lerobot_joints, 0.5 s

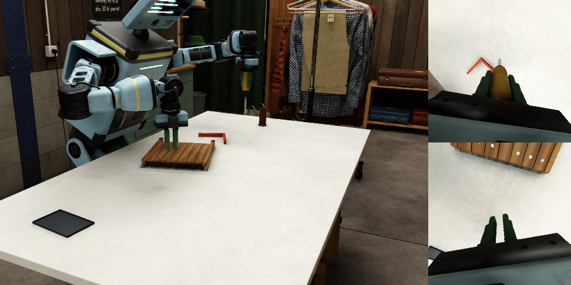R joints 96 62 -71 121 82 -95 102, 431 -290 893, 0 1 -100, 71 70 1, 15. L joints 124 61 -79 108 99 -105 -73, 469 330 1031, 0 -1 -100, 86 -51 0, 34. Torso joints 399. Base. Camera 1150 -1494 1328, -40 87 -29, 91 42 2
{"right_j1.pos": 96.5, "right_j2.pos": 61.8, "right_j3.pos": -70.5, "right_j4.pos": 120.9, "right_j5.pos": 82.2, "right_j6.pos": -95.3, "right_j7.pos": 102.2, "right_grip.pos": 14, "left_j1.pos": 123.7, "left_j2.pos": 61.3, "left_j3.pos": -78.9, "left_j4.pos": 107.6, "left_j5.pos": 98.7, "left_j6.pos": -104.8, "left_j7.pos": -73.2, "left_grip.pos": 31, "t1.pos": 398.8, "forward.pos": 0.0, "left.pos": 0.0, "turn_left.pos": 0.0}

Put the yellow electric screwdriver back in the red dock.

{"right_j1.pos": 96.5, "right_j2.pos": 61.8, "right_j3.pos": -70.5, "right_j4.pos": 120.9, "right_j5.pos": 82.2, "right_j6.pos": -95.3, "right_j7.pos": 102.2, "right_grip.pos": 14, "left_j1.pos": 121.7, "left_j2.pos": 72.4, "left_j3.pos": -76.4, "left_j4.pos": 98.4, "left_j5.pos": 94.3, "left_j6.pos": -107.4, "left_j7.pos": -87.9, "left_grip.pos": 22, "t1.pos": 398.9, "forward.pos": -0.2, "left.pos": -0.2, "turn_left.pos": 0.0}
